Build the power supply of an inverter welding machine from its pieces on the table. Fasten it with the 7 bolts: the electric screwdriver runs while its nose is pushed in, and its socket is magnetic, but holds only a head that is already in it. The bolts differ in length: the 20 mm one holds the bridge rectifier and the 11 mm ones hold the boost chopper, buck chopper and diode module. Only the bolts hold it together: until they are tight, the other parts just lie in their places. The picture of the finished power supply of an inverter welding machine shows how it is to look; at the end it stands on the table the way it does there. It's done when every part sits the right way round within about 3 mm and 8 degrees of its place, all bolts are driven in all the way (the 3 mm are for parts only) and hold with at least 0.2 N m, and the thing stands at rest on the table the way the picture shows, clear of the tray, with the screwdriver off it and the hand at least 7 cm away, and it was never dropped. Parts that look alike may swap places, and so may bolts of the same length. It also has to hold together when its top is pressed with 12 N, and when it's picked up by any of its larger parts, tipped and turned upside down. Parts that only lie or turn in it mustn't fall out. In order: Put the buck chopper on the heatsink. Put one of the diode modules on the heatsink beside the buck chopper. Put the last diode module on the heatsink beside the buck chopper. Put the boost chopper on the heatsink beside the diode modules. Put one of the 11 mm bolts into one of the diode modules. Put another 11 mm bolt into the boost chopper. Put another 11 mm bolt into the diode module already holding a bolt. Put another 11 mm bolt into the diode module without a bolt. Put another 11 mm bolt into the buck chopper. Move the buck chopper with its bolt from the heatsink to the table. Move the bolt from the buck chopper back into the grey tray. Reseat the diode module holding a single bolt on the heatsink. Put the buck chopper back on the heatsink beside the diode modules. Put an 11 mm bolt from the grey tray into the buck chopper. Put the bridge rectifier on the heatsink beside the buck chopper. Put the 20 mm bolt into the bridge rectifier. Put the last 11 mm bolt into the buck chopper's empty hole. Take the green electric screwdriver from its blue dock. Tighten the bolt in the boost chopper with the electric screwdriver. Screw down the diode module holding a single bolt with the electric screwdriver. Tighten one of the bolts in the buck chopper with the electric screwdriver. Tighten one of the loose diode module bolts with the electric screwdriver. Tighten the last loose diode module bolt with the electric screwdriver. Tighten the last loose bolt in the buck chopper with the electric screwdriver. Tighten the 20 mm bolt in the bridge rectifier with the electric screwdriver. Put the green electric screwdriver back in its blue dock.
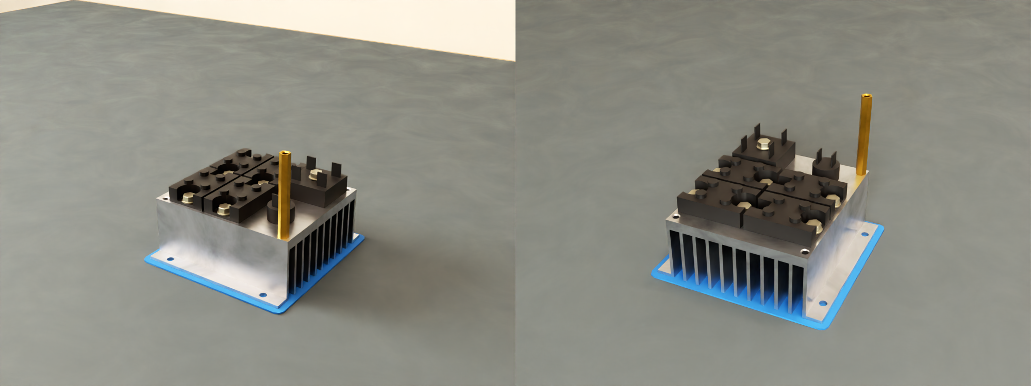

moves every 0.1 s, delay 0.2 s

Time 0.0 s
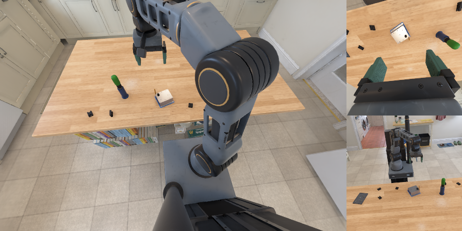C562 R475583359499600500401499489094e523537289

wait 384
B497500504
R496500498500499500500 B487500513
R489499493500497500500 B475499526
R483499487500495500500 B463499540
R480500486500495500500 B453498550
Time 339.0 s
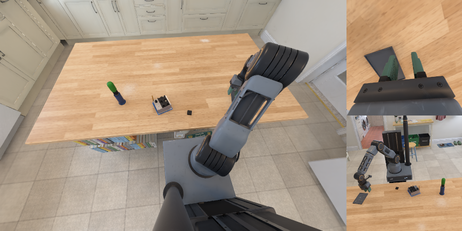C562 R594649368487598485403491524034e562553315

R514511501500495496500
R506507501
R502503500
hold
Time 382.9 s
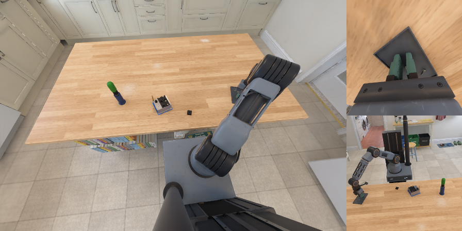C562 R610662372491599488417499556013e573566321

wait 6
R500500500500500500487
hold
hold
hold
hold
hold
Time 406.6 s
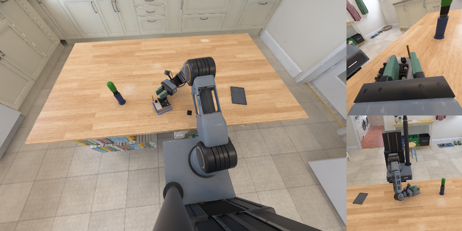C562 R475645364425510435435504576030e523578340

R535488505503505494500
R544489508504506493500
R549491510504507492500
R551493509505507492500
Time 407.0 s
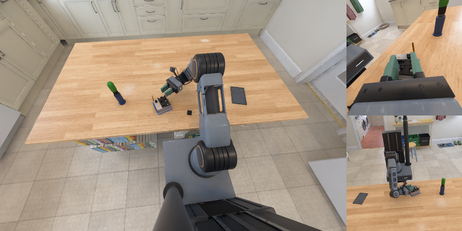C562 R485640365422516439439505579033e529572337

R552495509506507492500
R552497509506507491500
R552499510506507490500
R554501511506507490500
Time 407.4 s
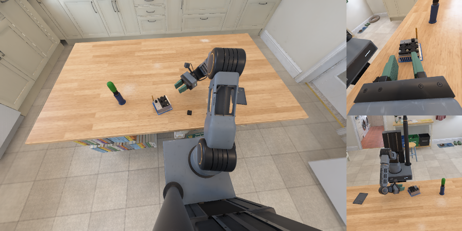C562 R506637369419529449449505586034e541565333

R555503511506507490500
R554503510506506489500
R554503508506506488500
R555504508506506488500
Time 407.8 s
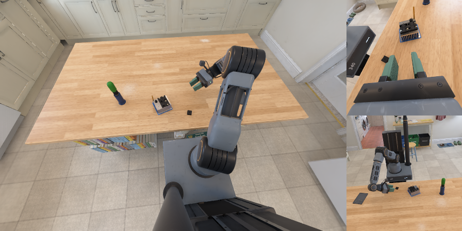C562 R529637374419545462459504591034e552563329

R555504509506505488500
R555503510506505487500
R554503510506504486500
R554504510506504486500
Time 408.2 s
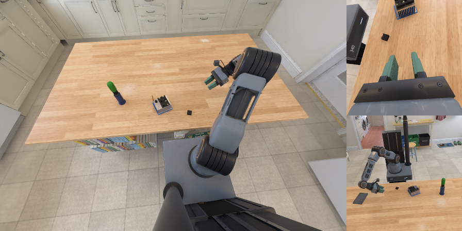C562 R553639377425561473468502595034e561563326

R553506510505504487500
R553509509505503487500
R553512508504503487500
R554514508504503486500
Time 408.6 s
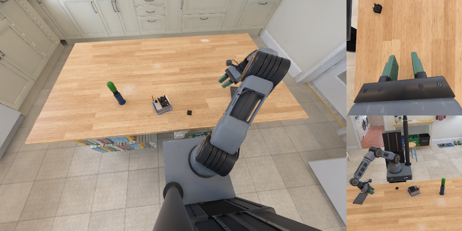C562 R576640381437576483474500597034e568565324

R553516509503502487500
R549519509503502488500
R541520509503502489500
R530516506502501491500
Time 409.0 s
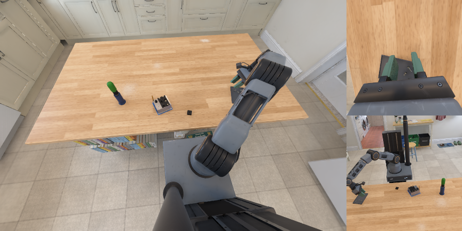C562 R599645384452587490478500598034e576573325

R519513505501500494500
R510510503501500496500
R504506501
hold
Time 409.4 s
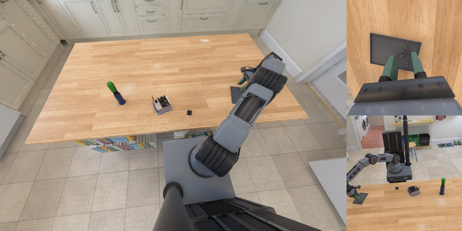C562 R613652387463593493480500598034e581582327

hold
hold
hold
hold
hold
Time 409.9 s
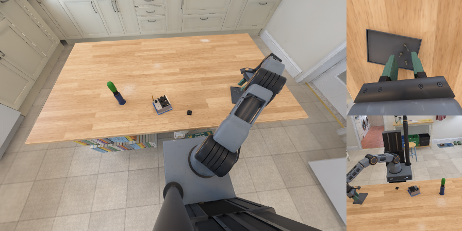C562 R614654387465593493480499598034e581583327

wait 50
R500501500
R500503500500500500479
R500506500500499500500
R500510500500498500500
R500512500500498500500
R500511499
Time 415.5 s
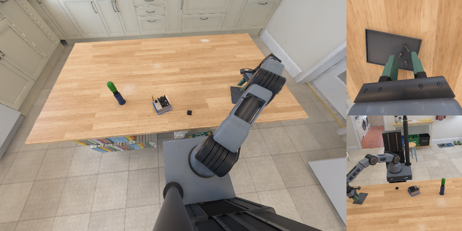C562 R614655387465593493480499598034e581583327

R500508499500499500500
R499507500
R499505500
R500503500
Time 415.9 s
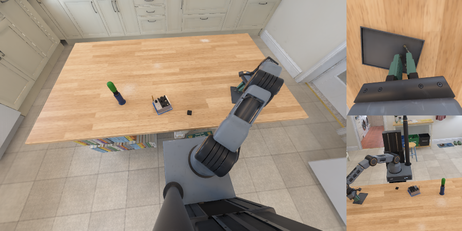C562 R614660387465593492477499597013e582585328

R500502500
hold
hold
R500500500
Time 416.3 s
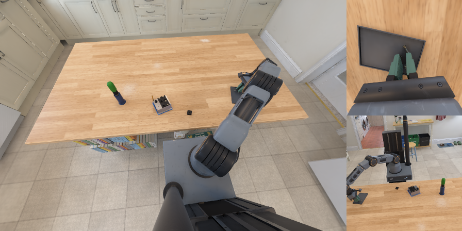C562 R614661387465593492477499597013e582586328

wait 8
R500500500500500500487
hold
hold
hold
hold
hold
hold
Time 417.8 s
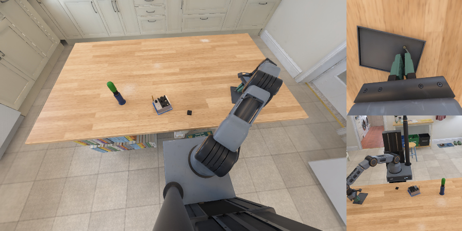C562 R614661387465593492477499597007e582586328

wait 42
R500498500
R500495500
R497491499499498500500
R493487497498495499500
R486481494496491497500
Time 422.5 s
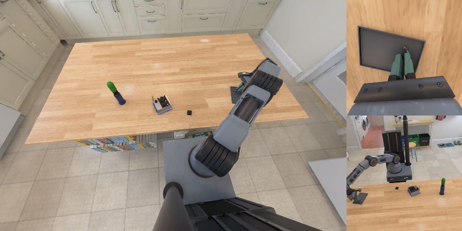C562 R614661387465593492477499597007e581586328

R480477492494487495500
R474476489492482494500
R470477487491478493500
R467477485490476493500
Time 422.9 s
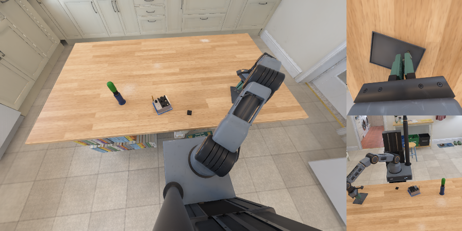C562 R608653385470594483465506594007e577578328

R464477485490474492500
R463478485490473492500
R463478486489472492500
R463482486488471492500
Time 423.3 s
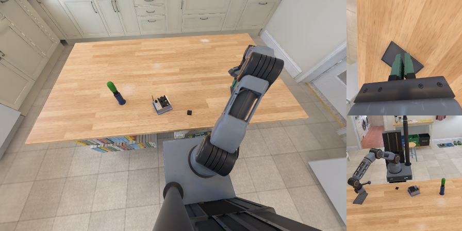C562 R594644378490593464437522575007e564565326

R462486486487470492500
R462491486486469492500
R462494486486468492500
R462497486485468492500
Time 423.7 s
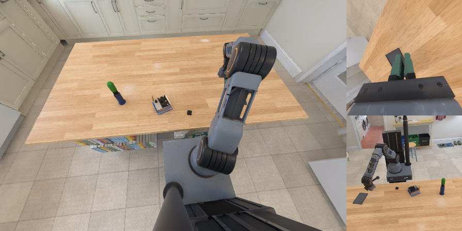C562 R579636372520585451417541537007e549556323

R461498486485467492500
R461498487484466491500
R460497488484465490500
R460496489485465489500
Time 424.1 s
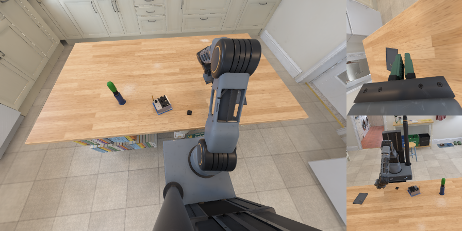C562 R562634366554570452417554485007e535552320

R459497489485464488500
R459497490486464488500
R459497492486464487500
R458497492487464486500
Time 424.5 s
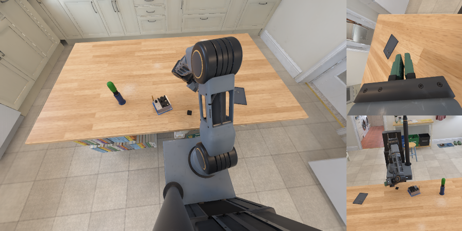C562 R545633361584549476449556435007e521549315

R457498491488464485500
R456500491488464485500
R455502491489465484500
R453504491490466483500
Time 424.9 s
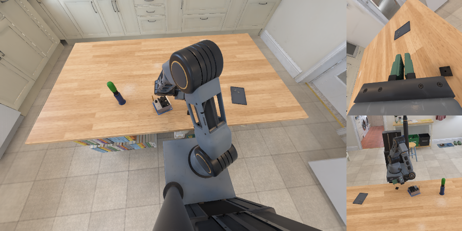C562 R527632357594530517502546411007e509549308

R453505491491467483500
R452506491493468483500
R453508491494469484500
R458511492495473486500
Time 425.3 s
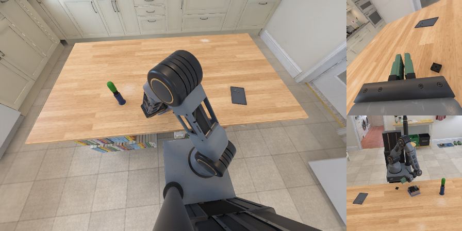C562 R507633353579513560556524421007e497551300

R464512493497478489500
R474512495498484492500
R483511496499489494500
R491510498499494497500
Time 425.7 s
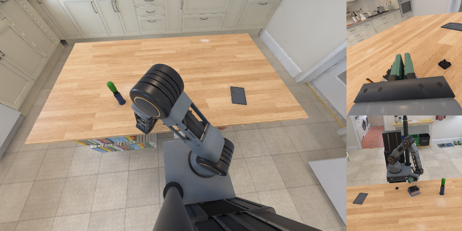C562 R489637350551504586586505449007e488555294

R497509500
R500506501
R501504501500500500500
R501502501
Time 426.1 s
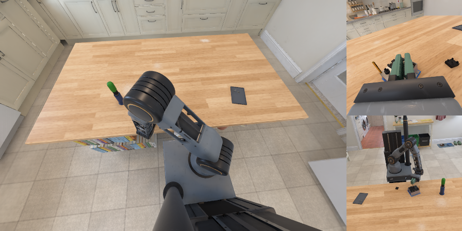C562 R484641349542503591591499458007e484558294

hold
hold
hold
hold
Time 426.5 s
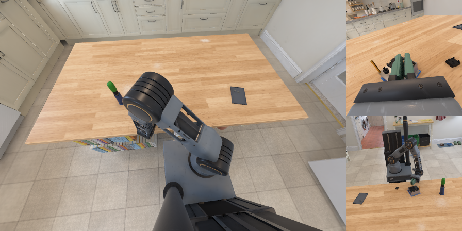C562 R484642349542503591591499458007e483559294

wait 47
R500501500
R500502501
R500503501
R500505501
R500506501
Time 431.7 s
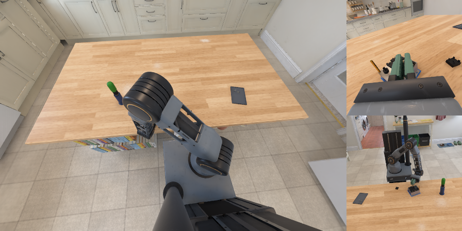C562 R484643349542503591591499458007e483560294

R499506501
R500505501
R500504500
R500503500
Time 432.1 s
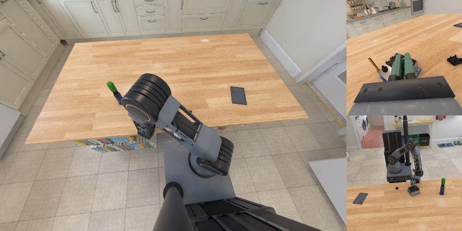C562 R484645350542503591591499458007e481561295

R499502500
hold
R500501500
hold
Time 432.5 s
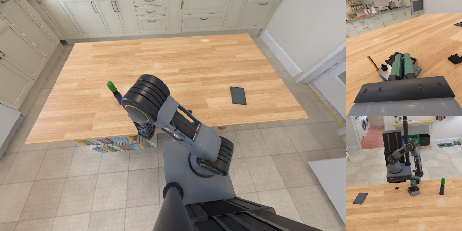C562 R484646350542503591591499458007e480563296

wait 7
R500500500500500500509
hold
hold
hold
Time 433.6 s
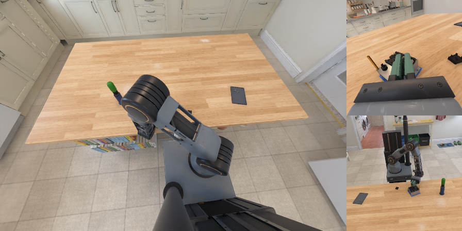C562 R484647350542503591591499458007e480563296

hold
hold
R500500499
R500500498
hold
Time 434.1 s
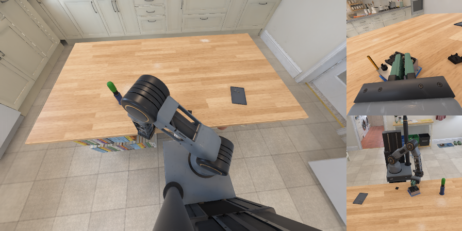C562 R484647350542503591591499458008e480563296

hold
R501500499
hold
R500500500
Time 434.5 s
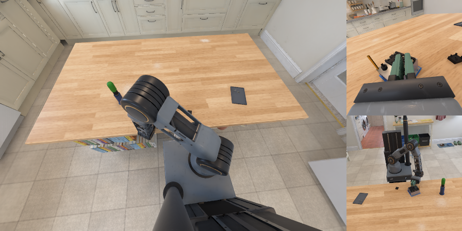C562 R484647349542503591591499458008e480563295

hold
hold
hold
hold
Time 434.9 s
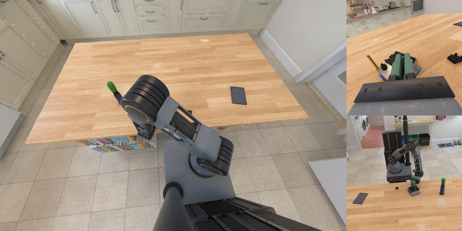C562 R484647349542503591591499458007e480563295

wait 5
R500500500500500500523
hold
hold
hold
hold
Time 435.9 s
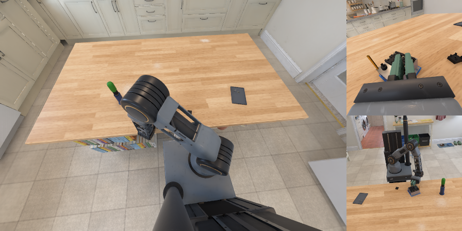C562 R484647349542503591591499458013e480563296

hold
hold
hold
hold
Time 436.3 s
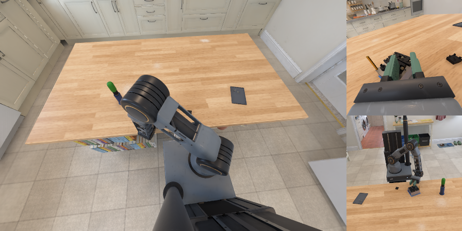C562 R484646349542503591591499458029e480563296

hold
hold
hold
hold
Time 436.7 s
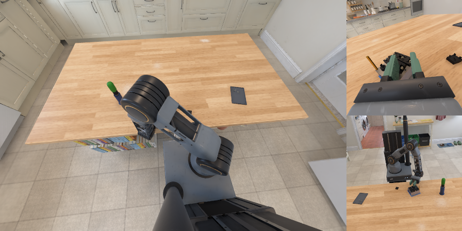C562 R484646349542502591591499458029e480563296

hold
hold
hold
hold
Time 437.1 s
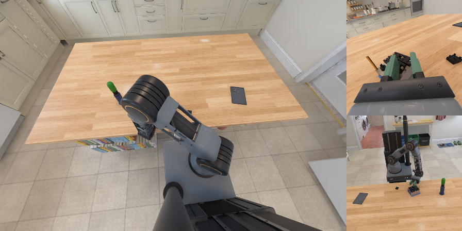C562 R484646349542502591591499458029e480563296

hold
hold
hold
hold
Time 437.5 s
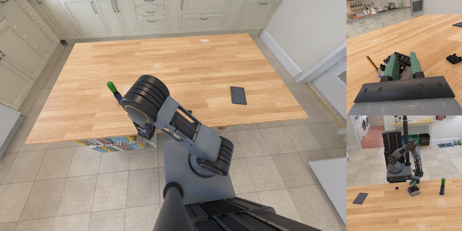C562 R484646349542502591591499458029e480563296

hold
hold
hold
hold
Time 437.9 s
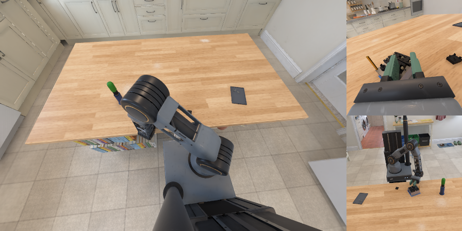C562 R484646349542502591591499458029e480563296

hold
hold
hold
hold
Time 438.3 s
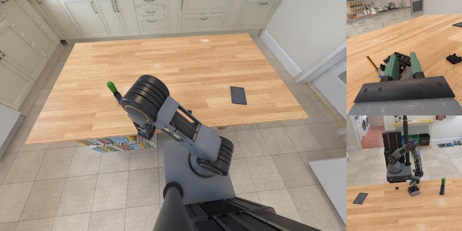C562 R484646349542502591591499458029e480563296

hold
hold
hold
hold
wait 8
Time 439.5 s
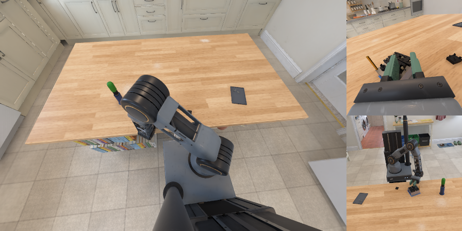C562 R484646349542502591591499458029e480563296

hold
hold
hold
hold
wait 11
